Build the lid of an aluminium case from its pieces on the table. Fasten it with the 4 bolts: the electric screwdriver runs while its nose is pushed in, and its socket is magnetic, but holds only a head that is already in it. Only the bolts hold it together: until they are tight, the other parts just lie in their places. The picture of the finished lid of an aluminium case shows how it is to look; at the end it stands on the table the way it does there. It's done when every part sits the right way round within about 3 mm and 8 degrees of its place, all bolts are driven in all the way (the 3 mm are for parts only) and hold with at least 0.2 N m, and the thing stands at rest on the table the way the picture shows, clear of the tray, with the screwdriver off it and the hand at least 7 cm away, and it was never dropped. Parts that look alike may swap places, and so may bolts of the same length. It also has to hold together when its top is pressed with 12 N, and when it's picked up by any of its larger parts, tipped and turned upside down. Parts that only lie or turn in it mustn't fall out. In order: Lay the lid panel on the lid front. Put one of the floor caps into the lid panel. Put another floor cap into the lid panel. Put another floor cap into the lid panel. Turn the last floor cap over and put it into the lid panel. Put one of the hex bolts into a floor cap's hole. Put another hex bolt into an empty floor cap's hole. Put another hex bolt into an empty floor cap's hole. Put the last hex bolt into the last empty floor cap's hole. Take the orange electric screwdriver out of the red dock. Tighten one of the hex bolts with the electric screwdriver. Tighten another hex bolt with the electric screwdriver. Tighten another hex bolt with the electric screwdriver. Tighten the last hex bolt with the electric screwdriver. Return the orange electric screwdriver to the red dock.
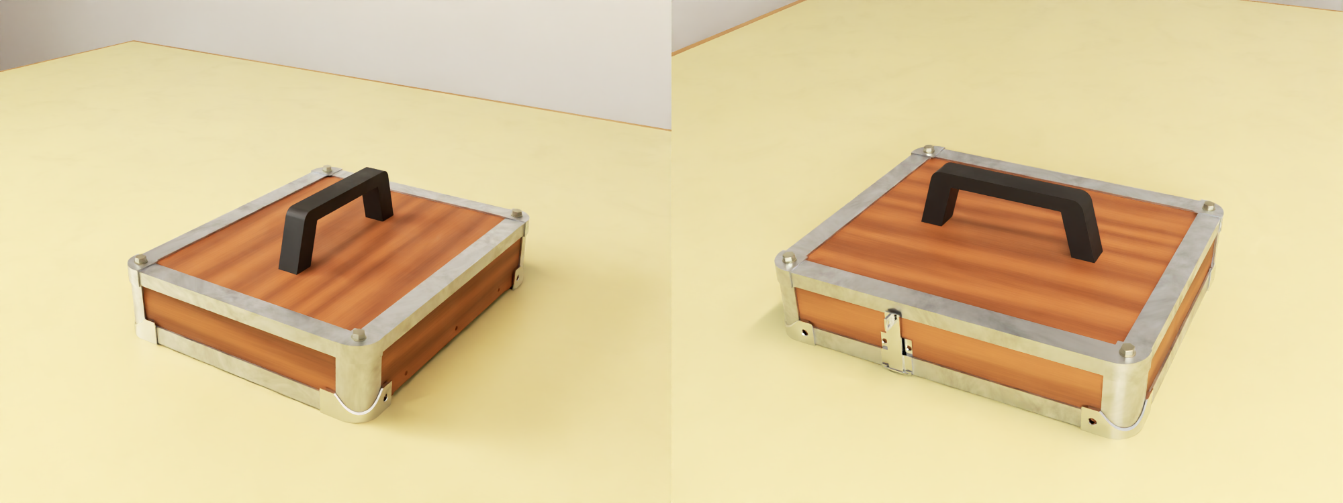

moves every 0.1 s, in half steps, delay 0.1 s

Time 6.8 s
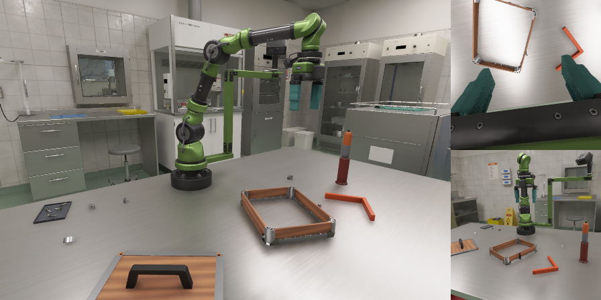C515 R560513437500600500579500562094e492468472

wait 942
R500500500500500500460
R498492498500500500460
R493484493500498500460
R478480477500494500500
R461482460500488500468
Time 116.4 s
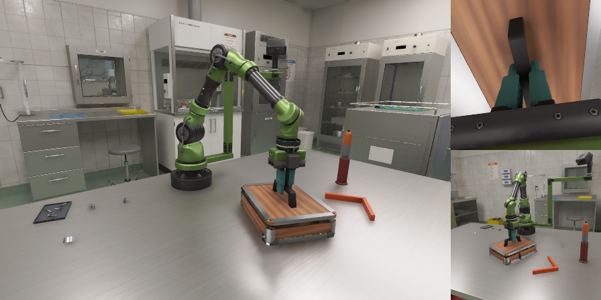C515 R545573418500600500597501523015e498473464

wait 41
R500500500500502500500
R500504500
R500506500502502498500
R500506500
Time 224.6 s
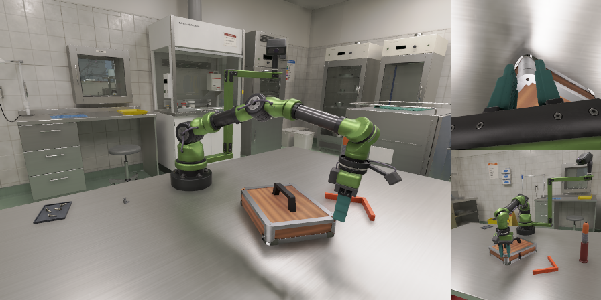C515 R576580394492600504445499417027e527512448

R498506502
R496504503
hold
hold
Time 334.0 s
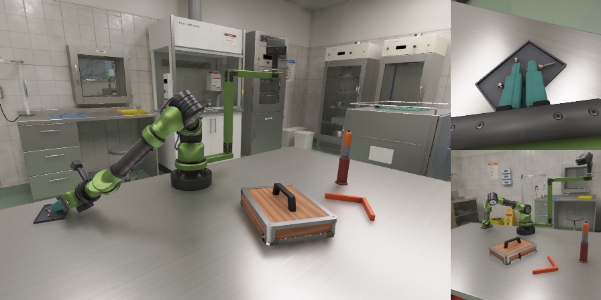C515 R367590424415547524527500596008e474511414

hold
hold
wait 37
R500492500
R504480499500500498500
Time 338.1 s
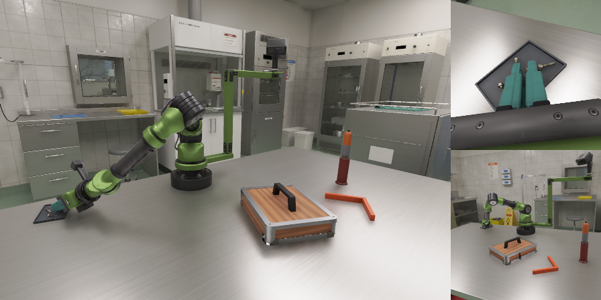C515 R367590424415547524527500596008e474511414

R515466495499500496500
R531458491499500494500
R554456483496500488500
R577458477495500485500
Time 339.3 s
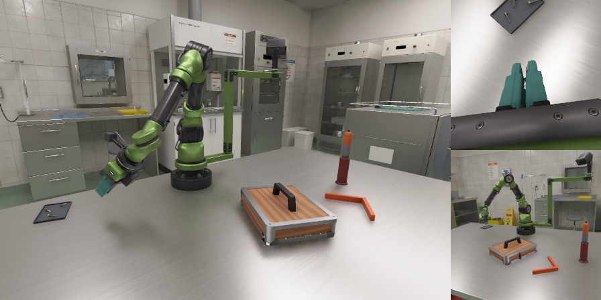C515 R414571411434573518526499597008e479474446

R602488477497500480500
R600488477495500481500
R600490479494500479500
R602492479496500478500
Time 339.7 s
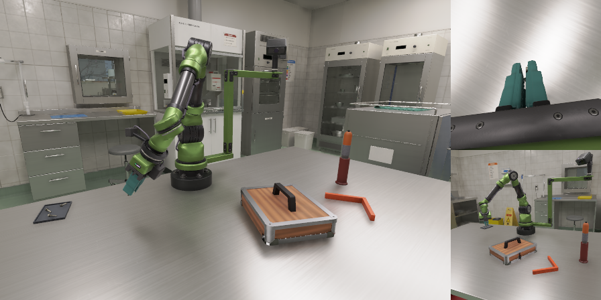C515 R439568405448584515525498597008e479469456

R600492481497500480500
R601494483495500481500
R601494483494500479500
R603494483496500478500
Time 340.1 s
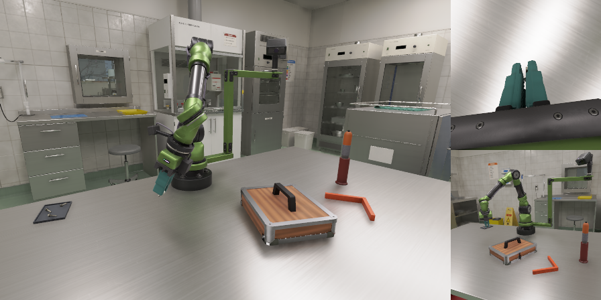C515 R461566402461591512525498597008e480468458

R601494485496500478500
R601496487494500479500
R601496487494500479500
R602496489495500481500
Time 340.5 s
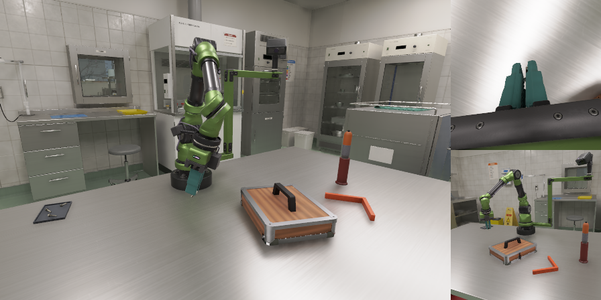C515 R481565399474596509524498597008e482469459

R602496491495498481500
R602498493494498479500
R602500493494500479500
R600502493494500479500
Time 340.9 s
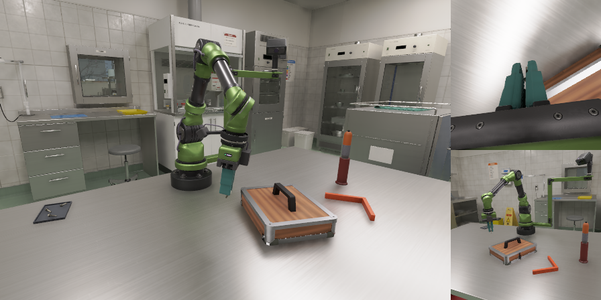C515 R506564397491599505523498597008e486470458

R600502493494500479500
R602500493494500479500
R605502497494498479500
R605504497494498479500
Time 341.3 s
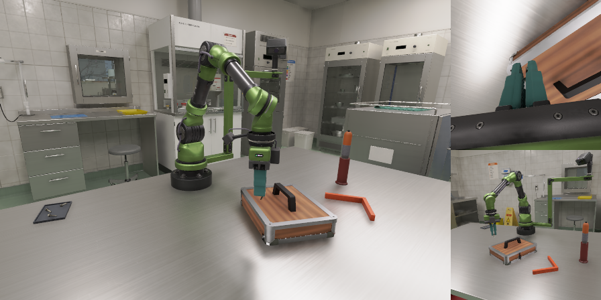C515 R526564396504600501523498597008e489472457

R603506499495500481500
R601508499495500481500
R600510502494498479500
R598514502494498479500
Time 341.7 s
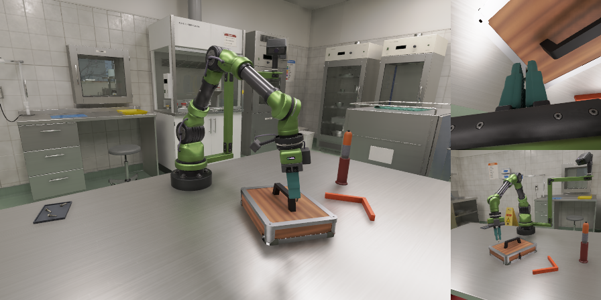C515 R549566396519598498522498598008e495475454

R593520501495500481500e535522492
R584524502493500483500
R557528503496500488500
R533528501497500492500
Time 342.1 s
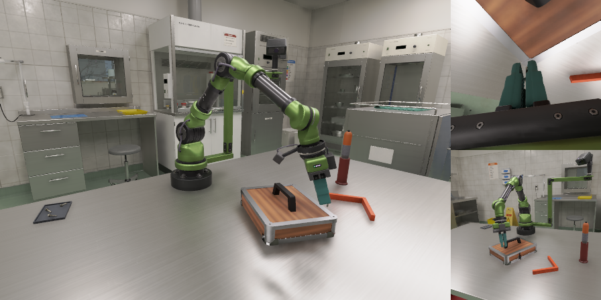C515 R569571397532594494521499598008e503481451

R514522500
R504516499
R500510500
hold
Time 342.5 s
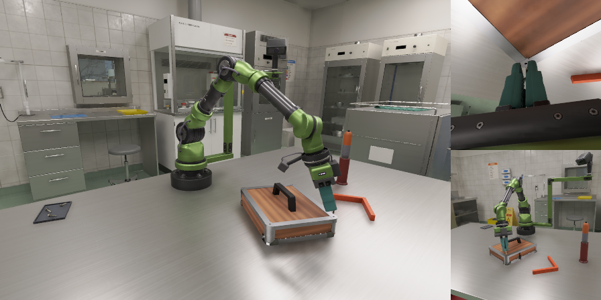C515 R571575396534594493521500598008e505483450

hold
hold
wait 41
R500500500492500491500
R500502500483500481500
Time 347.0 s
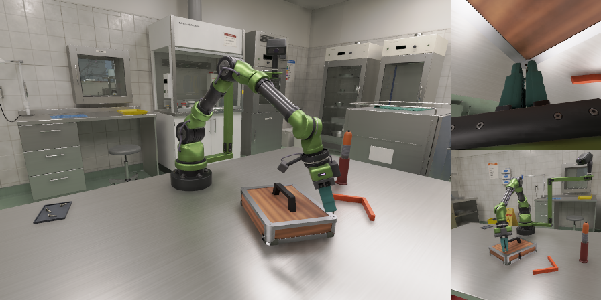C515 R571575397536593491521501598008e504482450

R500502498483500485500
R500504500
R500504500
R500504500
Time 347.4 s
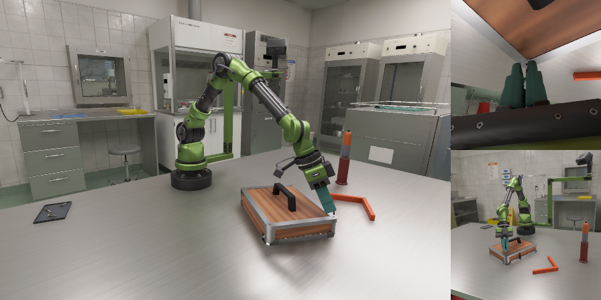C515 R571576396542589484521507597008e501480451

R500504500
R500504500
R500504500
R500504500
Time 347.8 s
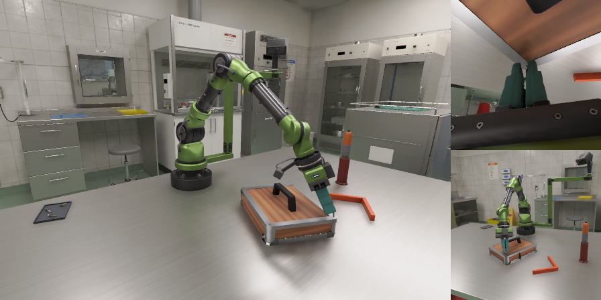C515 R571577396542589484521507597008e501480451

hold
R500504500
R500504500503500504500
R500506500506500509500
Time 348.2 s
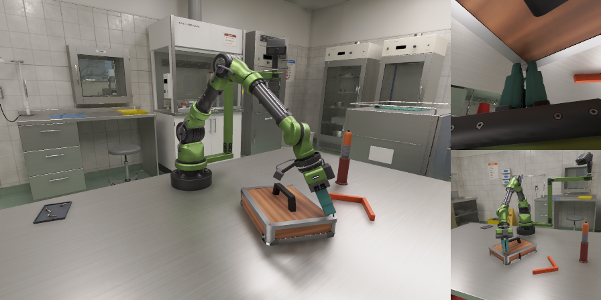C515 R571577396542589485521507597008e501481450

R502504500506500513500
R502504500509500515500
R502504500
hold
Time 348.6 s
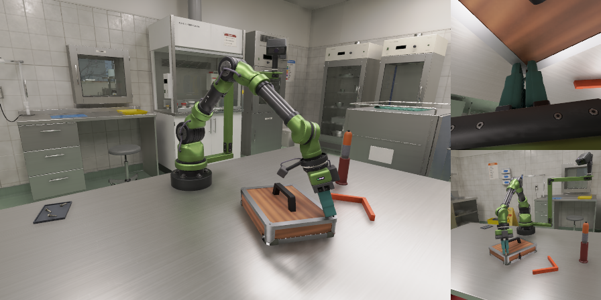C515 R571578396533594490521503598008e506484450

hold
hold
Re485500484
hold
hold
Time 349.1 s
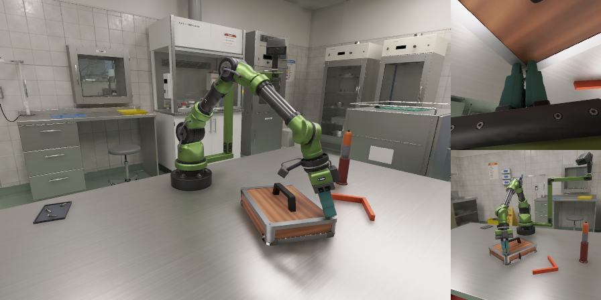C515 R571579396533594490521503598008e504484448

hold
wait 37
R500500500500500502509
hold
hold
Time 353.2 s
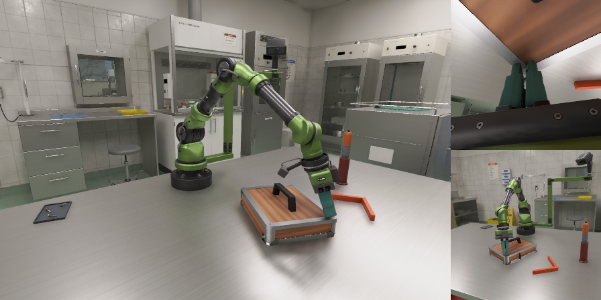C515 R571579396533594490521503598011e505484448

hold
hold
hold
hold
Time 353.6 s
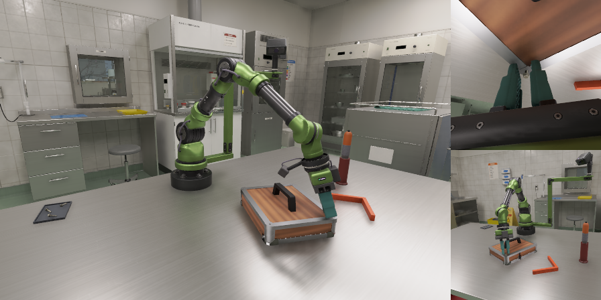C515 R571579396533594490521503598017e505484448

hold
hold
hold
hold
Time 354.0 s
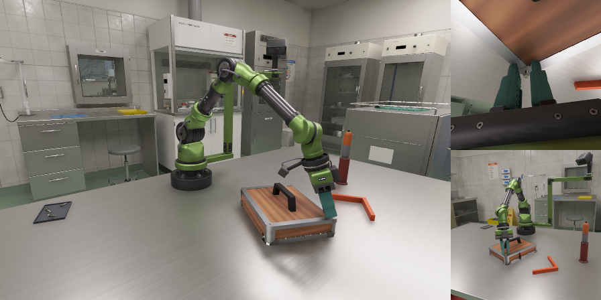C515 R571579396533594490521503598017e505484448

hold
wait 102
R500496500
R500486500
R496476501500500500496
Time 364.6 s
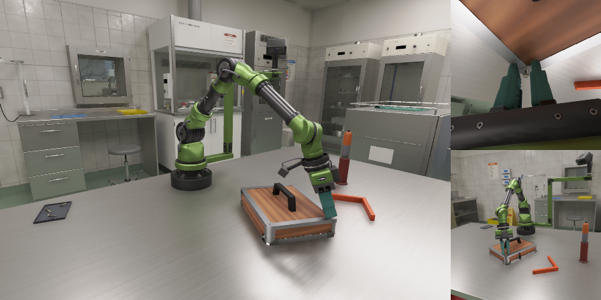C515 R571578396533594490521503598017e504483449

R490470500502502500500
R473466496506506499500
R444466493512508502506
R421470491519512503500
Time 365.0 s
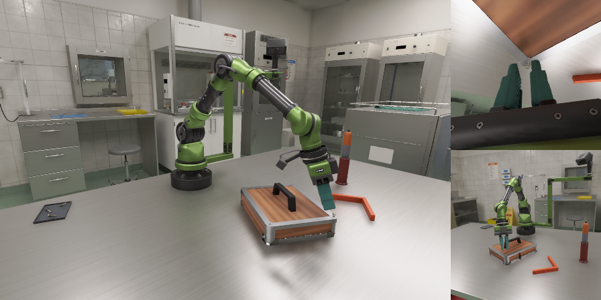C515 R567571396533594492524500597013e499479450

R407476491521514503500
R401484492523516504500
R400488494523516506500
R400490496523516506500
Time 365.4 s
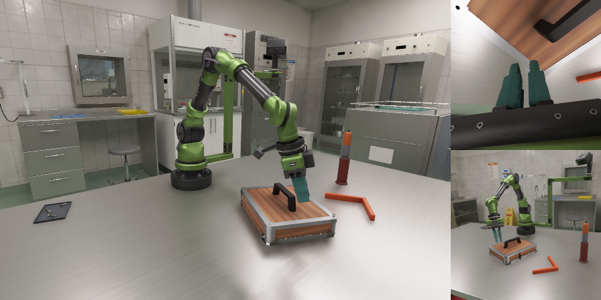C515 R549567394531595502533488594013e491476450

R398492497523516506500
R398494497523516506500
R398496499521518507500
R397498501522518509500
